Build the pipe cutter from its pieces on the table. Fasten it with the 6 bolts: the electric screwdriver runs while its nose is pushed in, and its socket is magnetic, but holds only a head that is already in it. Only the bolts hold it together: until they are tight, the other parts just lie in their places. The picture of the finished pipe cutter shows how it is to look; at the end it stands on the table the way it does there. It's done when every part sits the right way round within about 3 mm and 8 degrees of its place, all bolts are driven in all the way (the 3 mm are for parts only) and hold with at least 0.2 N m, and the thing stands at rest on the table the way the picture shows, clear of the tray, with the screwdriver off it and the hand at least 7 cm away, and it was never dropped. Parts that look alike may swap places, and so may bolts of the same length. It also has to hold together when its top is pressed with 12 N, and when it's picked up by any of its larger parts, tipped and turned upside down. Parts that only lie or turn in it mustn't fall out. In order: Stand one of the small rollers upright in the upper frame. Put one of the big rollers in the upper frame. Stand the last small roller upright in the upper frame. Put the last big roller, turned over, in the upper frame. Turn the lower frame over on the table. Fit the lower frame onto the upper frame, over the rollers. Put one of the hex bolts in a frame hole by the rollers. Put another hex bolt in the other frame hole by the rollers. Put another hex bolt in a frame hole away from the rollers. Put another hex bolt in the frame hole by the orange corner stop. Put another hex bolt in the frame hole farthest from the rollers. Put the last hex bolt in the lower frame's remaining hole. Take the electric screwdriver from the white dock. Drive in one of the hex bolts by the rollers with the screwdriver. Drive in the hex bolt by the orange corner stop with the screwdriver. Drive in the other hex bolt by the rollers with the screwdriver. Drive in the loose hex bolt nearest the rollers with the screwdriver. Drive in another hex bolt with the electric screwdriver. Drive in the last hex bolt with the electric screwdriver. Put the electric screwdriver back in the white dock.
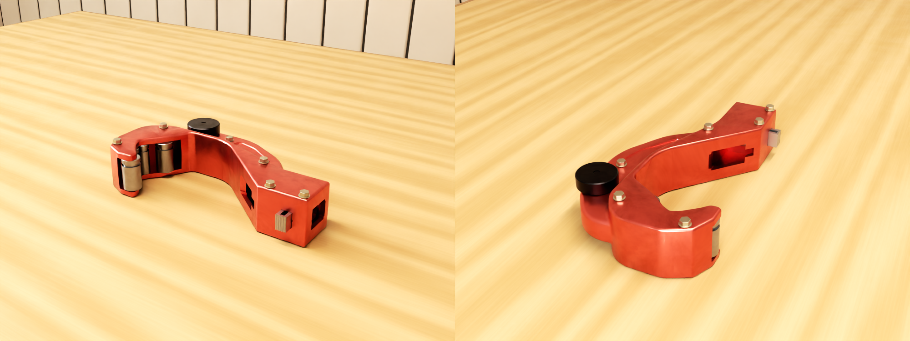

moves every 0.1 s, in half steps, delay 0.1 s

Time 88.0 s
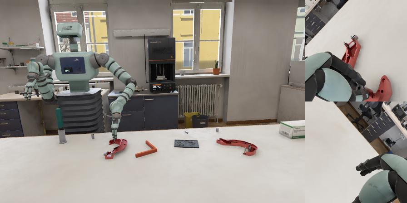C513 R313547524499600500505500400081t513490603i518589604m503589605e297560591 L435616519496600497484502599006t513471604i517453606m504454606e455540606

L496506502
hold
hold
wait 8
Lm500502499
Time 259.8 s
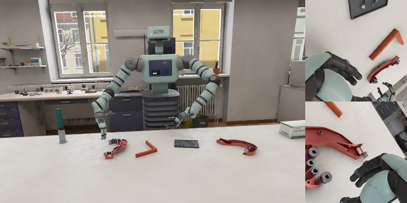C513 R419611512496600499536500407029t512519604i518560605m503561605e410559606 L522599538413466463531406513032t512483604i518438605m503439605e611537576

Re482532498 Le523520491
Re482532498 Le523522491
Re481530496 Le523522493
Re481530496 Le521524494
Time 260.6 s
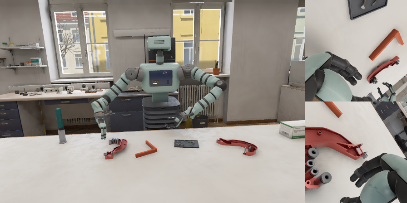C513 R419611512496600499536500407029t512519604i518560605m503561605e402573606 L522599538413466463531406513032t512483604i518438605m503439605e621546573

Re487518493
Re489516493 L500498504
R502498502
Re493512495 L500500502e503510494
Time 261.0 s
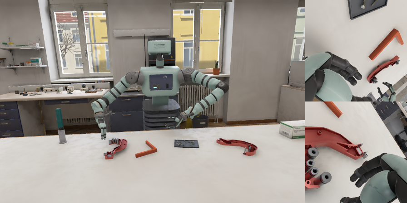C513 R419611512496600499536500407029t512519604i518560605m503561605e398577605 L522599538413466463531406513032t512483604i518438605m503439605e624549571

R500498502
hold
hold
hold
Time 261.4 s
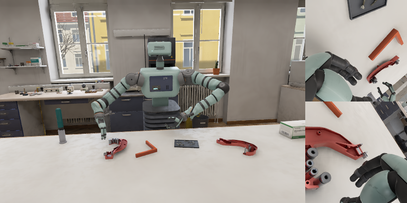C513 R419611512496600499536500407029t512519604i518560605m503561605e397578604 L522599538413466463531406513032t512483604i518438605m503439605e625549570

hold
hold
hold
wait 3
B500501500
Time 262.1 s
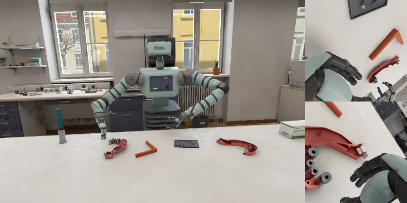C513 R419611512496600499536500407029t512519604i518560605m503561605e397578604 L522599538413466464531406513032t512483604i518438605m503439605e624550570

B501507500
B504519500
B506533500
B508544501
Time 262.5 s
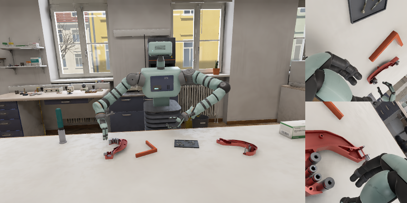C513 R423612511497600499536500407029t512519604i518560605m503561605e401578604 L526599538413467464531406513032t512483604i518438605m503439605e628550570

B509553501
B510558501
B511559501
B510558501
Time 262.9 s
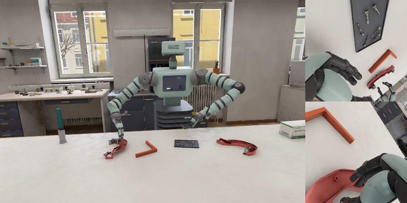C513 R449611508496600499536500407029t512519604i518560605m503561605e424578601 L552599534414466463531406513032t512483604i518438605m503439605e651550568

B509552501
B508544500
B506532500
B503519500
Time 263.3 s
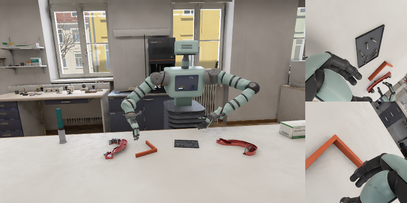C513 R471611505495600499536500407029t512519604i518560605m503561605e447578598 L574599532414466463532406513032t512483604i518438605m503439605e674550564

hold
hold
hold
hold
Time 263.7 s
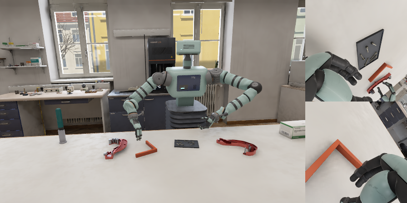C513 R473611505496600499536500407029t512519604i518560605m503561605e452578597 L576599532413466463531406513032t512483604i518438605m503439605e678550564

hold
hold
hold
hold
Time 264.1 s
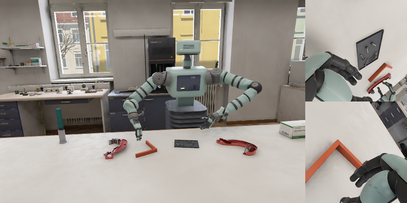C513 R474611505496600499537500407029t512519604i518560605m503561605e452578597 L577599531414466463531406513032t512483604i518438605m503439605e679550564

hold
hold
hold
hold
hold
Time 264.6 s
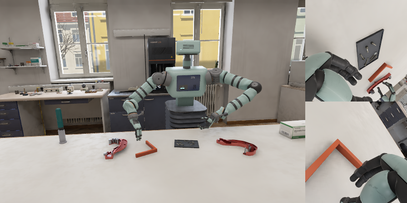C513 R473611505496600499536500407029t512519604i518560605m503561605e451578597 L576599531413466463531406513032t512483604i518438605m503439605e678550564

hold
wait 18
L502490502t500505500i500495500m500495500
L502474500500498500500t500511500i500489500m500489500
L505468487504492504500t500513500i500487500m500487500
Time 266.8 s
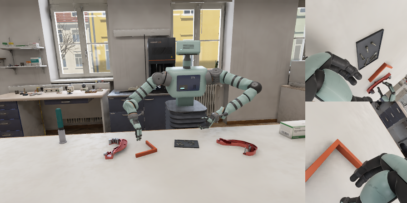C513 R473611505496600499536500407029t512519604i518560605m503561605e451578597 L576599531413466463531406513034t512484604i518438605m503438605e679549564

L508474465509480509500m500490500
L515482448513472513500
L518484444516470514500
L522484443516468514500
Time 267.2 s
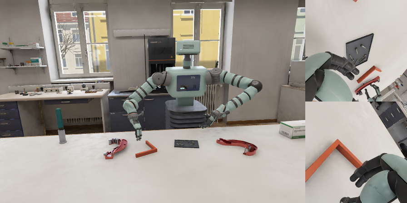C513 R473611505496600499536500407029t512519604i518560605m503561605e451578597 L578594524421464450535407512058t512496604i518425605m503425605e679547564

L528486443516468514500
L530486445514470515500e498498496
L531486450514470515500
L534488456516468514500
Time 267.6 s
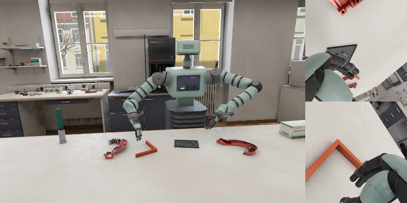C513 R473611505496600499536500407029t512519604i518560605m503561605e451578597 L584591510439464430543410510059t512496604i518425605m503424605e679548564

L538490458516468514500
L540492460516470514500
L542494459516470514500
L542494459516470514500
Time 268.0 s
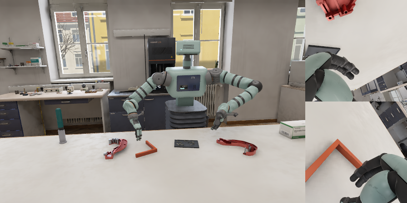C513 R473611505496600499536500407029t512519604i518560605m503561605e451578597 L593589500461468414550414510060t512496604i518425605m503424605e679548564

L540496462516470516500
L539498468518470516500
L537500472518470516500
L540502476518470516500
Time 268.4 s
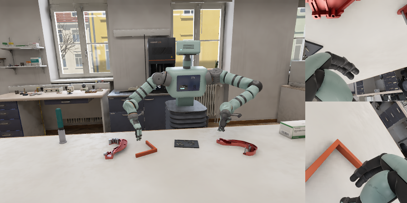C513 R473611505496600499536500407029t512519604i518560605m503561605e451578597 L603589490485476404558419511060t512496604i518425605m503424605e679547564

L546504475518470514500
L546506475518472514500e498492496
L540508480518472516500
L541508484518472518500
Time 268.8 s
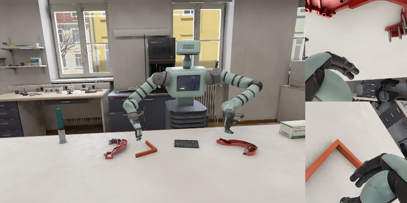C513 R473611505496600499536500407029t512519604i518560605m503561605e451578597 L613591484509489401564424514060t512496604i518425605m503424605e679546564

L541508486518472516500
L541508488518472516500
L540510494518474518500
L536512498520474518500
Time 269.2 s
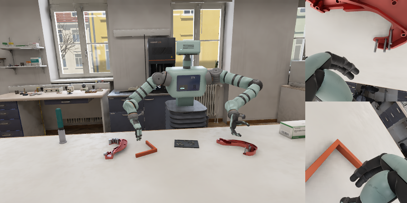C513 R473611505496600499536500407029t512519604i518560605m503561605e451578597 L622595481530505405570431518060t512496604i518425605m503424605e679546563

L534512500520474518500
L534510502520474518500
L533512505520476518500e502484496
L531512509520476518500
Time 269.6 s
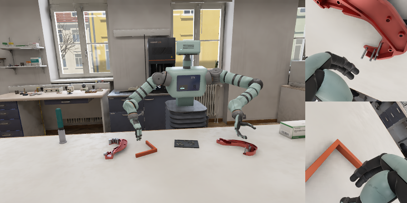C513 R473611505496600499536500407029t512519604i518560605m503561605e451578597 L631598481546524414575438523060t512496604i518425605m503424605e680544564

L529512511522476520500
L527508509522476520500
L523508512522478520500
L520506514520478522500
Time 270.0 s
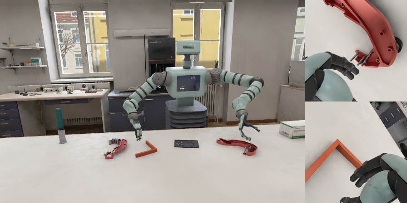C513 R473611505496600499536500407029t512519604i518560605m503561605e451578597 L637602483555544429579445527060t512496604i518425605m503424605e681541564

L516504516520478522500
L512502517522480522500
L510500519522482522500
L508500519522482522500
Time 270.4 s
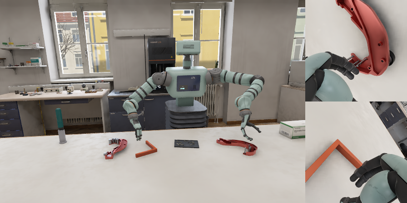C513 R473611505496600499536500407029t512519604i518560605m503561605e451578597 L641605486556563447583454532060t512496604i518425605m503424605e682538564

L506502519523482524500
L504502522523482526500
L502500522523484526500
L498498522523484526500
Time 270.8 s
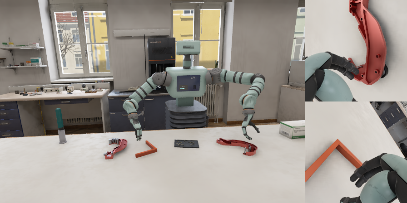C513 R473611505496600499536500407029t512519604i518560605m503561605e451578597 L642606491549580467585463537060t512496604i518425605m503424605e683536565

L496494523523486526500
L495492525521488526500
L495490525521488528500
L494486523521488528500
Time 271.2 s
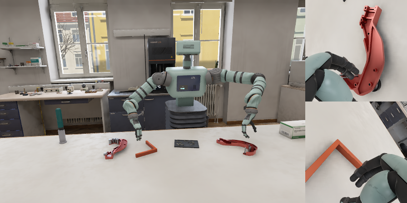C513 R473611505496600499536500407029t512519604i518560605m503561605e451578597 L640606496535593486587473541060t512496604i518425605m503424605e685535567

L494484521521490526500
L494484519516492522500
L495484513512494519500
L497488508507496511500
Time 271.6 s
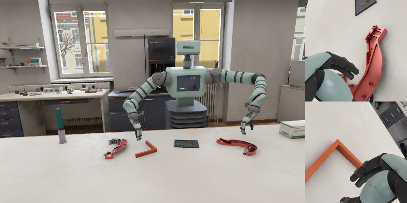C513 R473611505496600499536500407029t512519604i518560605m503561605e451578597 L638604501517599502588484544060t512496604i518425605m503424605e687536569

hold
hold
hold
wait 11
L500500500
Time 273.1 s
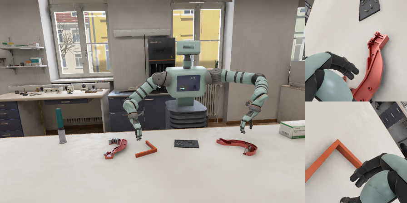C513 R473611505496600499536500407029t512519604i518560605m503561605e451578597 L638603502512599505588487545060t512496604i518425605m503424605e687536570

L493514491
L484530480500502502500
L477546470
L477556468500502500500
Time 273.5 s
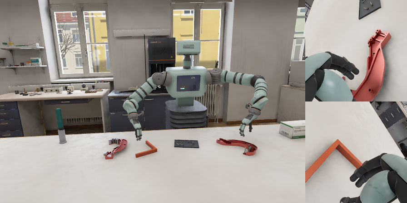C513 R473611505496600499536500407029t512519604i518560605m503561605e451578597 L635608499511599506589488545060t512496604i518425605m503424605e685539567

L486554479
L497544492
L502530500e487516495
L504520504
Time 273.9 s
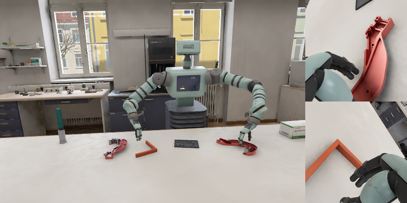C513 R473611504496600499536500407029t512519604i518560605m503561605e451578597 L633619494511599506589487544060t512496604i518425605m503424605e678547562

L502510502
L500504500
L500500500
hold
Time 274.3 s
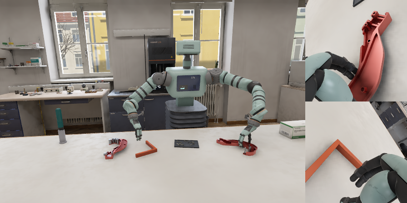C513 R473611505496600499536500407029t512519604i518560605m503561605e451578597 L633622494511599506589488544060t512496604i518425605m503424605e677549562

hold
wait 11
L502494504
hold
L500496502498500500500
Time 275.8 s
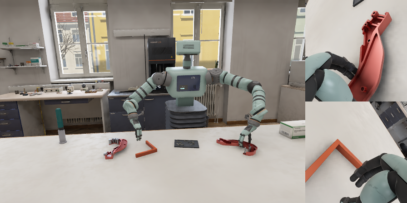C513 R473611505496600499536500407029t512519604i518560605m503561605e451578597 L633621494511599506589488544060t512496604i518425605m503424605e677549562

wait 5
Lt500496500i500504500m500503500
Lt500494500i500503500m500501500
Lt501484500i500509500m500505500
Lt502475497i500515499m500508499
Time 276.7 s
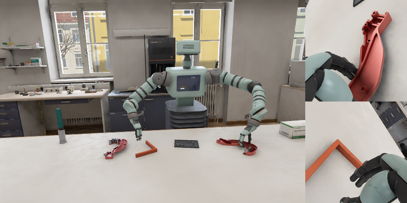C513 R473611505496600499536500407029t512519604i518560605m503561605e451578597 L633621494511599505589488544055t512494604i518427605m503426605e677549562

Lt501479497m500509499
L500496502t501483496i500512498m500507499
Lt501481495i500514498m500505499
Lt502474492i500519496m500506499
